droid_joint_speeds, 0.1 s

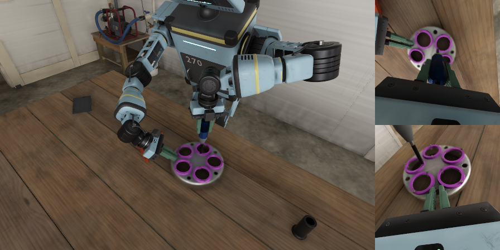R joints 92 -5 -78 36 -59 74 -93, 525 129 49, -39 72 -58, 88 48 0, 10. L joints 144 45 -120 119 -78 72 -68, 439 209 183, 1 0 -100, -71 70 0, 33. Torso joints 405. Base. Camera 962 459 713, -63 -39 -67, -56 83 4

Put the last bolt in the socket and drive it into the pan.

[0.00, 0.00, 0.00, 0.00, 0.00, 0.00, 0.00, 0.91, 0.00, 0.00, 0.00, 0.00, 0.00, 0.00, 0.00, 1.00, 0.000, 0.000, 0.000, 0.00]
